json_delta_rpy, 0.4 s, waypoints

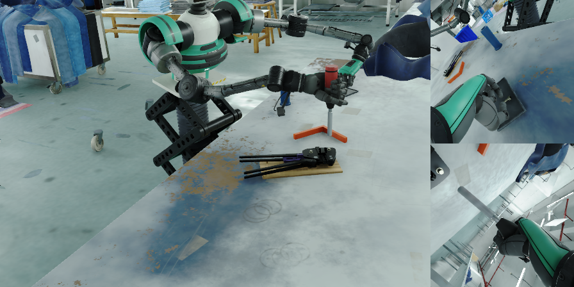R 841 -123 225, 99 -4 -10, 2 98 -18, 0, tips 37 65 102, 19 34 73, 5 32 73, -9 28 70, -21 27 69. L 491 446 13, -1 -3 -100, 26 97 -3, 2, tips 17 -34 106, 19 -60 108, 6 -43 74, -10 -40 66, -21 -39 60. Base. Camera 1503 -1265 720, -67 61 -43, 70 71 -9

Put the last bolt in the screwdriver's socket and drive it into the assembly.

{"right": {"position": {"x": -0.3, "y": -0.2, "z": 1.1}, "rotation": {"roll": 0.0, "pitch": 0.4, "yaw": 0.0}, "thumb": {"thumb_x": -3.0, "thumb_y": 6.3, "thumb_z": -3.6}, "index": {"index_x": 2.0, "index_y": 10.1, "index_z": -21.0}, "middle": {"middle_x": 0.2, "middle_y": 10.1, "middle_z": -17.8}, "ring": {"ring_x": -1.0, "ring_y": 12.0, "ring_z": -19.0}, "little": {"little_x": -1.0, "little_y": 13.9, "little_z": -21.0}}, "left": {"position": {"x": -0.9, "y": -0.1, "z": -13.5}, "rotation": {"roll": 0.0, "pitch": 0.0, "yaw": 0.1}, "thumb": {"thumb_x": -0.1, "thumb_y": -0.1, "thumb_z": 0.0}, "index": {"index_x": -0.1, "index_y": 0.0, "index_z": 0.0}, "middle": {"middle_x": 0.0, "middle_y": -0.1, "middle_z": 0.2}, "ring": {"ring_x": 0.2, "ring_y": -0.1, "ring_z": -0.7}, "little": {"little_x": 0.2, "little_y": 0.0, "little_z": 0.1}}, "base": {"forward": 0.1, "left": -0.1, "turn_left": 0.0}}
